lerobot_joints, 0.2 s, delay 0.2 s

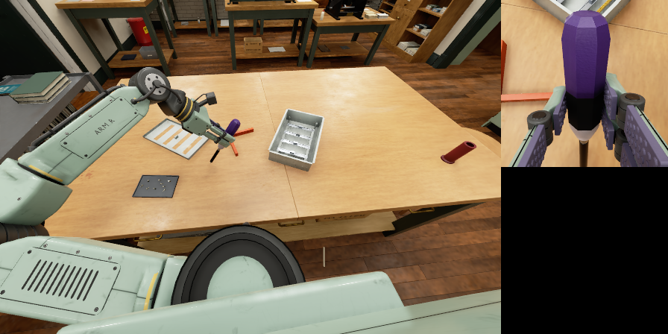R joints -81 97 78 116 -128 -70 -133, 649 16 934, 11 -60 -79, -98 -17 0, 30. Torso joints 607. Base. Head -8 54. Camera 228 -10 1327, 58 -8 -81, -14 -99 0
{"j1.pos": -81.1, "j2.pos": 96.9, "j3.pos": 78.3, "j4.pos": 116.0, "j5.pos": -128.1, "j6.pos": -70.2, "j7.pos": -133.3, "grip.pos": 25, "t1.pos": 607.3, "forward.pos": 0.0, "left.pos": 0.0, "turn_left.pos": 0.0, "pan.pos": -7.9, "tilt.pos": 53.9}

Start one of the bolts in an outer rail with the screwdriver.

{"j1.pos": -75.0, "j2.pos": 90.6, "j3.pos": 77.7, "j4.pos": 116.0, "j5.pos": -129.6, "j6.pos": -62.3, "j7.pos": -135.4, "grip.pos": 0, "t1.pos": 614.9, "forward.pos": -0.1, "left.pos": -0.1, "turn_left.pos": 0.0, "pan.pos": -7.9, "tilt.pos": 53.9}
